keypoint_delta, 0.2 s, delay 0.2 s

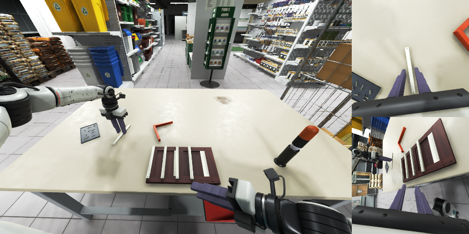R 72 424 155, -70 57 43, 51 82 -26, 30. L -324 499 502, 1 100 0, 97 -1 -25, 30. Base. Head 16 38. Camera 526, 0 61 79, 100 0 0

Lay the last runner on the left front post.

L500513495498501502498499502 B500500500
